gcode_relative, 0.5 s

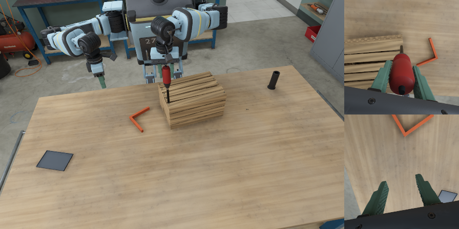R 430 -328 267, 0 0 -100, 99 16 0, 52. L 542 -25 347, 1 0 -100, -16 -99 0, 37. Base. Camera 1331 -89 931, -68 7 -73, 14 99 -4

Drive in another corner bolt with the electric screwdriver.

T2 G91 G1 X-6.1 Y0.6 Z-6.6 A0.0 B0.0 C0.0 S27.1
